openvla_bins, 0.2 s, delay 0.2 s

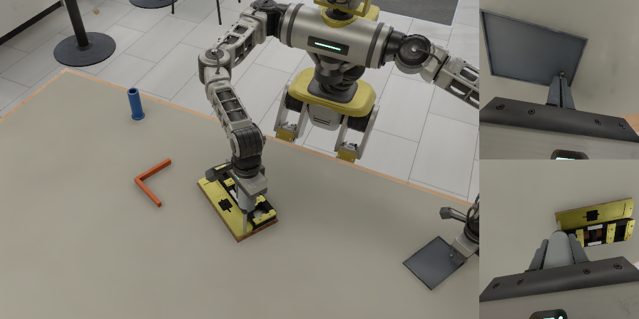R 15 104 1096, 0 68 73, -55 -61 57, 38. L 583 265 1147, 1 68 74, 82 -42 38, 2. Base. Camera 1799, 0 -68 -74

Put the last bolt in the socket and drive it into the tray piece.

128 128 128 128 128 128 64 126 126 130 128 128 128 0 128 128 128
